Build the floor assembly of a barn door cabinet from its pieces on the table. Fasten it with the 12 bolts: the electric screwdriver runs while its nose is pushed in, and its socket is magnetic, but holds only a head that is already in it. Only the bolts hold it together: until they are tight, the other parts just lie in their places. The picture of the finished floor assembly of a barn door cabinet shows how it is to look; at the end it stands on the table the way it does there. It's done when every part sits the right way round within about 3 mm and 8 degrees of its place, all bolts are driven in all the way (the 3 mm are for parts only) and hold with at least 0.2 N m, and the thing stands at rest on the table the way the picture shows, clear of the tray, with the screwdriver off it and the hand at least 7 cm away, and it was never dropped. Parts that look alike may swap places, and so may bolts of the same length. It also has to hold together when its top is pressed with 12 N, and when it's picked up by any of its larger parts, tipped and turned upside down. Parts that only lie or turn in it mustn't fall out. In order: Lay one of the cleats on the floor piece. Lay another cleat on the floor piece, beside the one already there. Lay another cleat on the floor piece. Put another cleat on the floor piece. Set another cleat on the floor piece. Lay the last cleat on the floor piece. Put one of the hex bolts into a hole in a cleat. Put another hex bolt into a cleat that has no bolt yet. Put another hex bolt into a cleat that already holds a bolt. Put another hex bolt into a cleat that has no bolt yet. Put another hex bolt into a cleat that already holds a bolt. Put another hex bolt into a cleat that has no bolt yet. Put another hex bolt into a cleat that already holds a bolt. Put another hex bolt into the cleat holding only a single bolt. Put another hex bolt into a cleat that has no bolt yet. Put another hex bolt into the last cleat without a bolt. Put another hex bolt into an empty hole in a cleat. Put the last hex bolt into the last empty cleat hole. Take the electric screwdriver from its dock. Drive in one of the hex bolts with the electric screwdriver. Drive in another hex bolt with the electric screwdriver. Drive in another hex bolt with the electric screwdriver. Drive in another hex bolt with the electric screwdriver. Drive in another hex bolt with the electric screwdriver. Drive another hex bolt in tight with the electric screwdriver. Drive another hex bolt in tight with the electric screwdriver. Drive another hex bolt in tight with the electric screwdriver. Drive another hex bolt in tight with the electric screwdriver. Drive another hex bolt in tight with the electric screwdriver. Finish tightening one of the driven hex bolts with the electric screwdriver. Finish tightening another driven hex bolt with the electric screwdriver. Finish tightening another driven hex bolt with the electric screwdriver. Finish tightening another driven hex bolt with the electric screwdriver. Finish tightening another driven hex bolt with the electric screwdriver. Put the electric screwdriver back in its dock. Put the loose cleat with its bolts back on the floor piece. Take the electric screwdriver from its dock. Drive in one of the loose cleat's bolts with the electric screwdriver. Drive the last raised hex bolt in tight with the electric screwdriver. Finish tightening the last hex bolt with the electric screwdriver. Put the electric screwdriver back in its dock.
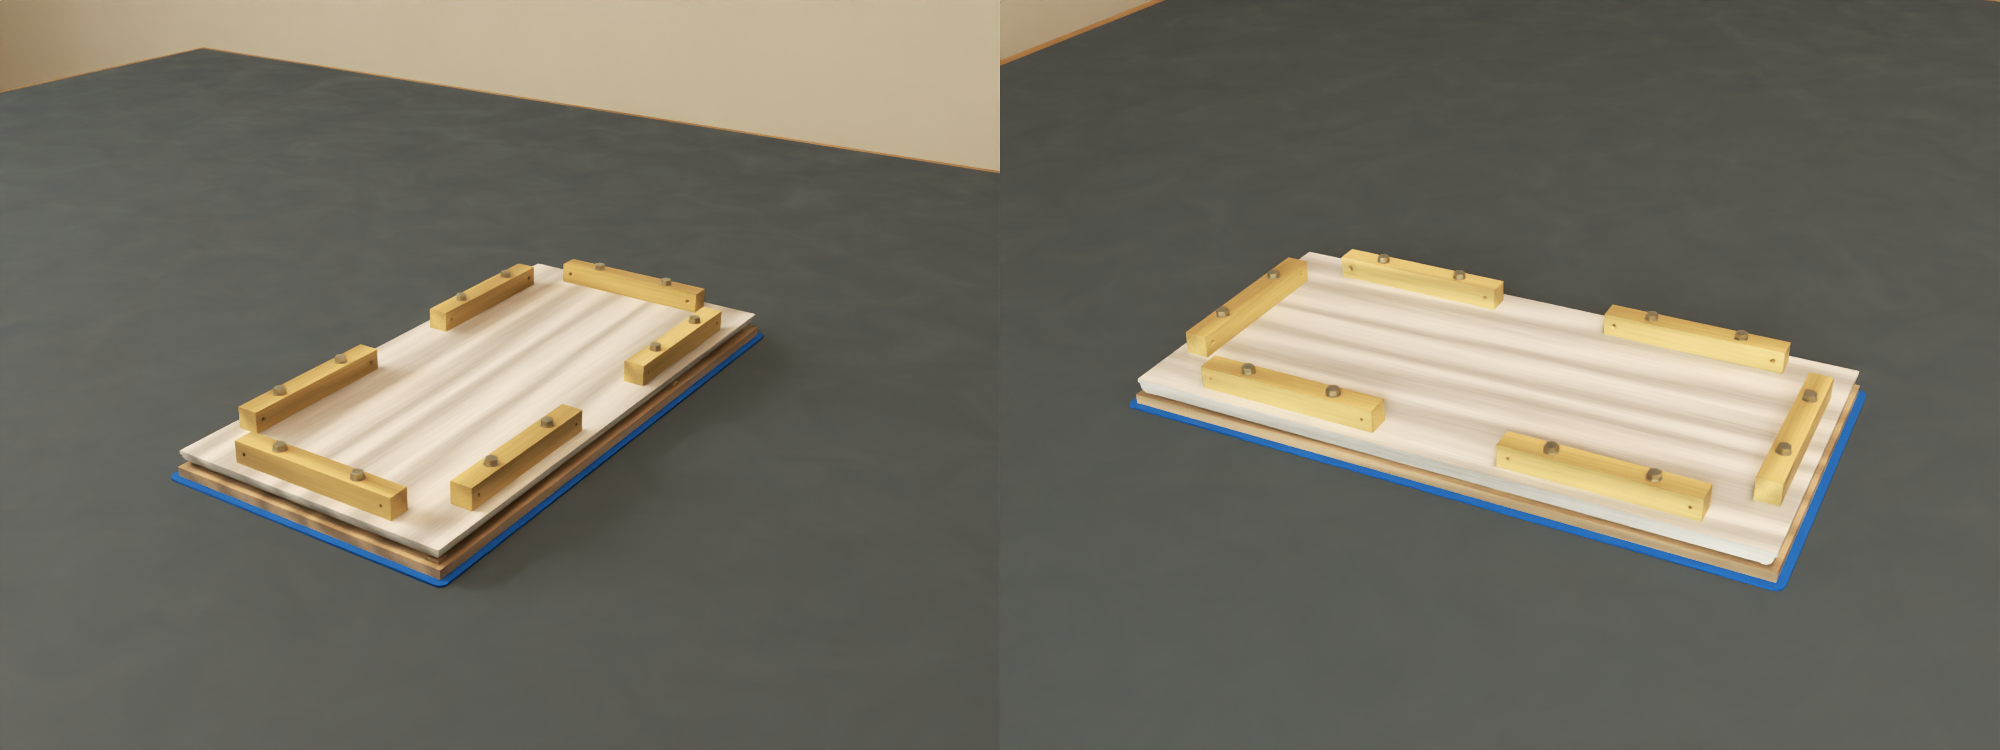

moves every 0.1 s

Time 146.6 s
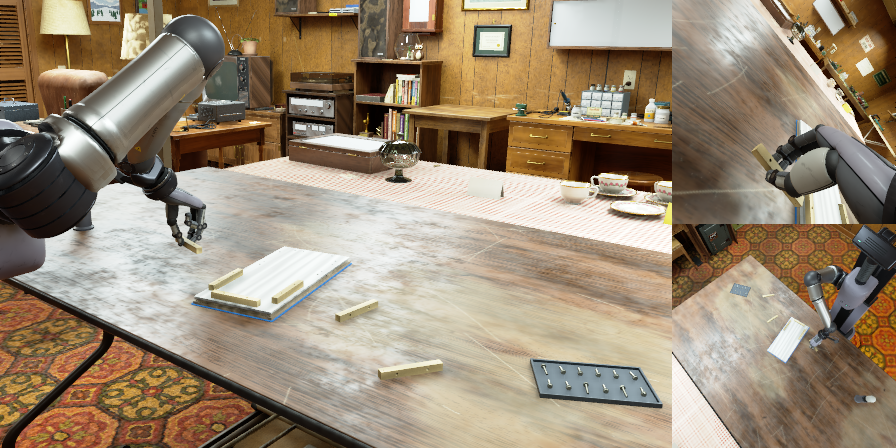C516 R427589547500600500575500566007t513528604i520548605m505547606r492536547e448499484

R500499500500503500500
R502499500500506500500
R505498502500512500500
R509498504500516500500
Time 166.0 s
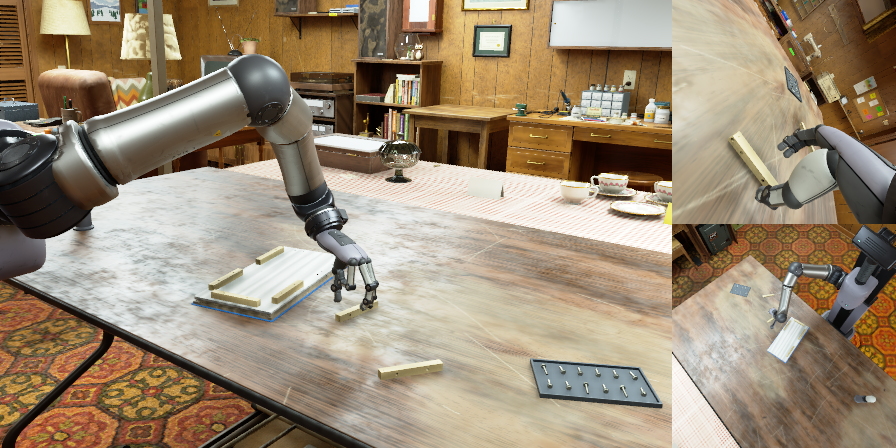C516 R506598496500599484572489431050t512508605i520571605m505571606r492534555e473511460

R498509520517501500500
R498512514511500500500
R495511509
R492505509
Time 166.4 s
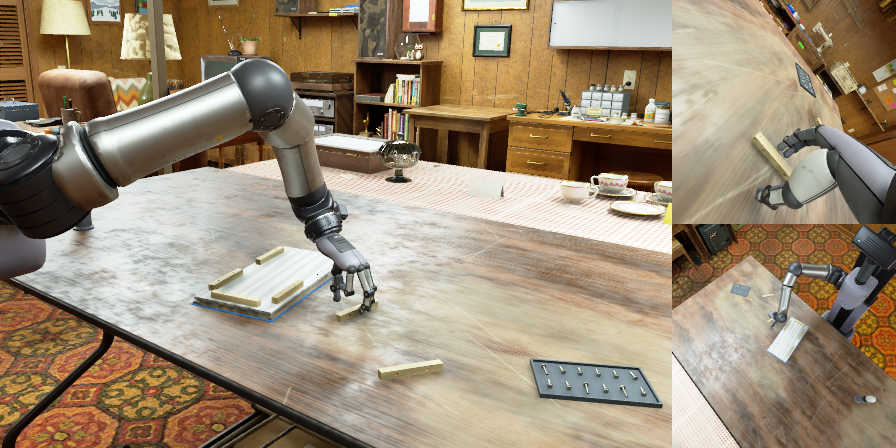C516 R506601502499600499571500430050t512508605i520571605m505571606r492534555e474513459

R489499509
R489495509
R492492507
R497491502
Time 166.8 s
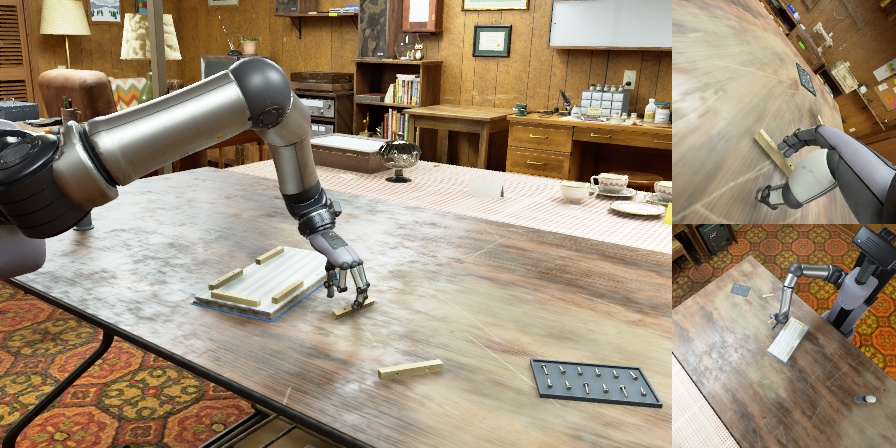C516 R503600505500600500571500430050t512508605i520571605m505571606r492534555e473512461

R505493494
R510496489
R510498489
hold
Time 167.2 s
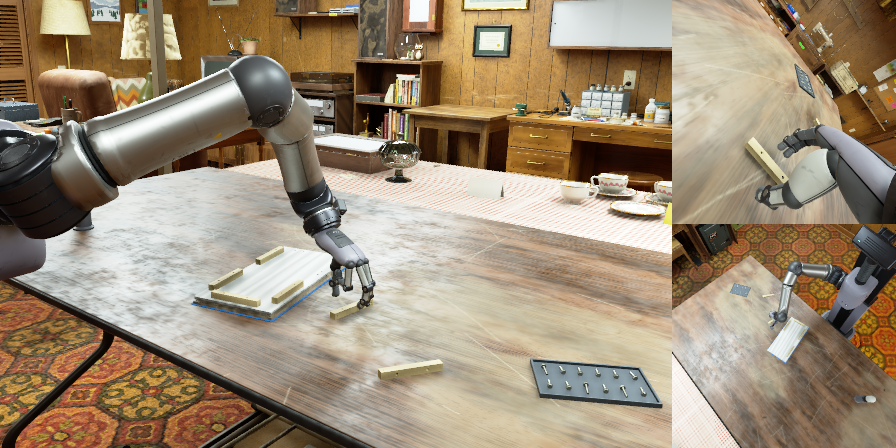C516 R505599503499600500571500430050t512508605i520571605m505571606r492534555e474512459

hold
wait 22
Rt500502500i500497500m500497500
R499499500500498500500t500510500i500490500m500495500
R499499500500495500500i500495500m500495500
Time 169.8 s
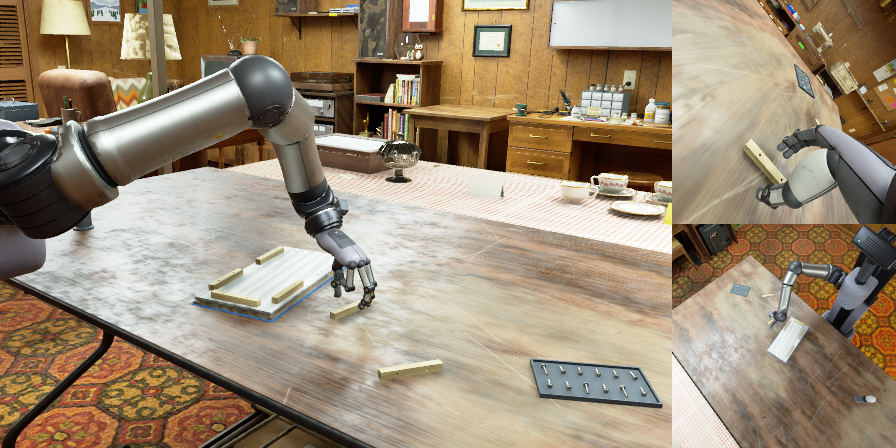C516 R506599502499600500571500430044t512511605i520567605m505568606r492534555e474512458

R499499500500490500500t500504500i500495500m500494500
R499499500500484500500t500503500i500497500m500494500
R499499500500480500500t501503499m500498499
R498499499500477500500t501509498i500496499m500497498r500501498
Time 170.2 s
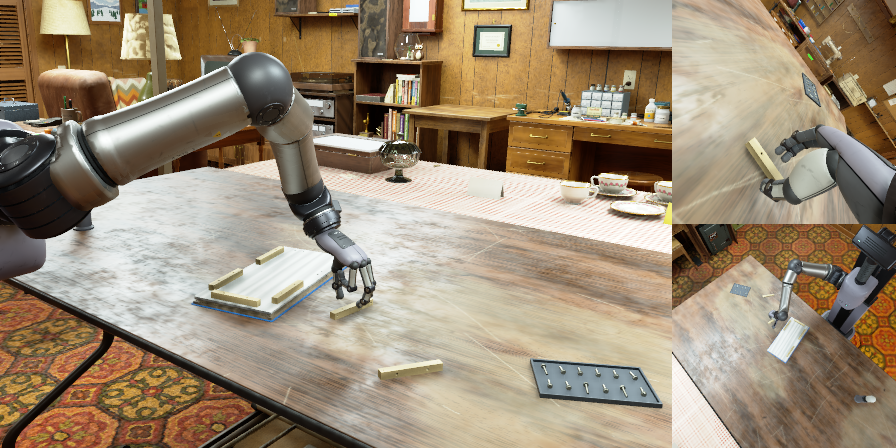C516 R506599502499600500580500441032t512518605i520562605m505562605r492534555e474510456

R498499499500476499500t500501500i500499500m500499500r500500501
R498498499500475499500t500498500r500500501
R498499499500475500500
R498498499500475500500t500498500
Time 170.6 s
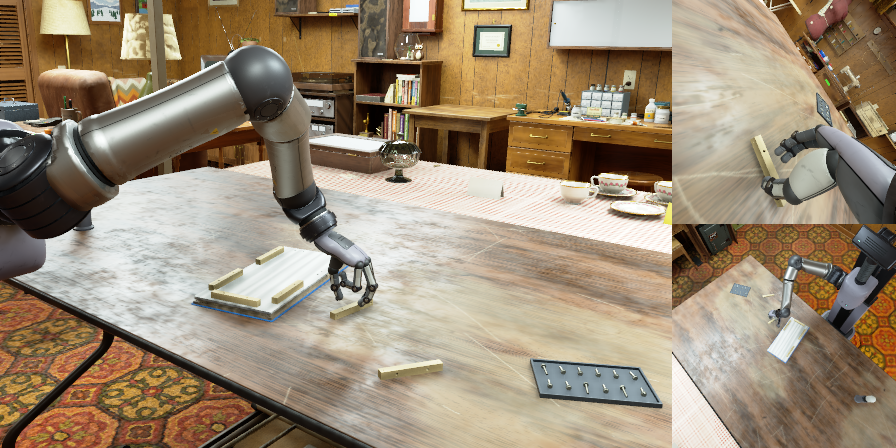C516 R506599502500600499593500464030t513519604i520561605m505561605r492534556e474508451

R498499499500475500500
R499499500500475500500
R499499500500475500500
R499499500500475500500
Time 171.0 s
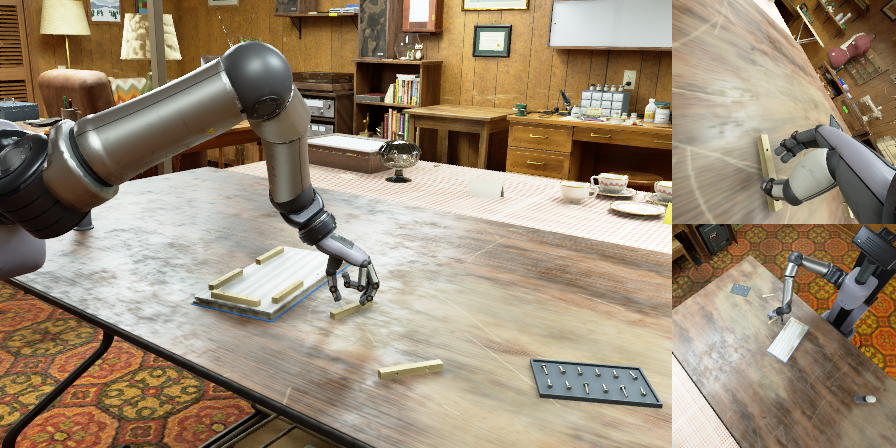C516 R506599501500600499599500490030t513518604i520561605m505561605r492534556e475507444

R498498499500475500500
R498498499500475500500
R499498499500475500500
R499499499500475500500
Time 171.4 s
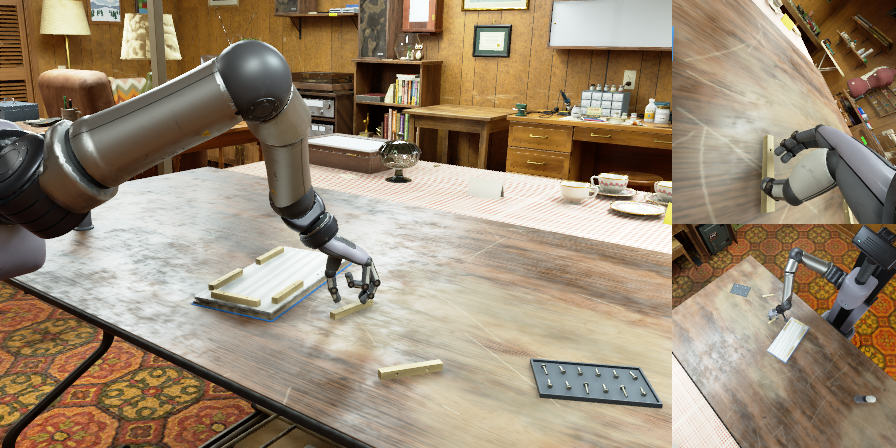C516 R505598501500600499599500517030t513518604i520561605m505561605r492534556e475507438

R499499499500475500500
R499499500501475500500
R499499500501475500500
R499499500501475500500e500504481
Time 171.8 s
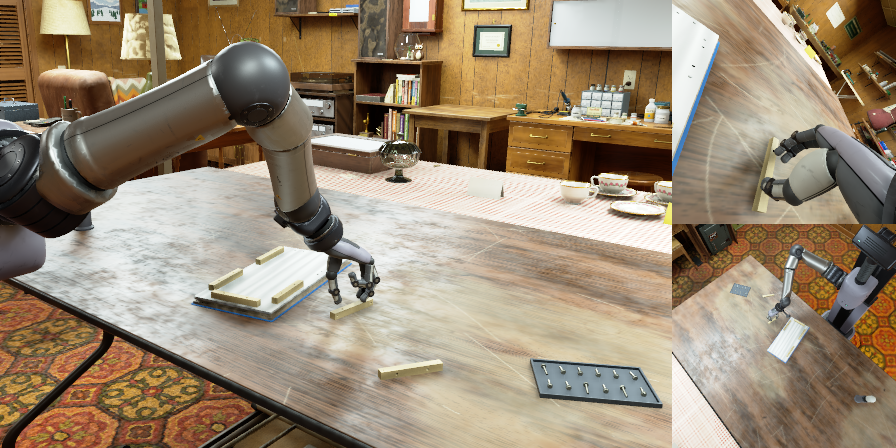C516 R505598501500600500590500543030t513518604i520561605m505561605r492534556e475508431

R499499499500475500500
R499499499500475500500
R499499499500475500500
R499499499500475500500
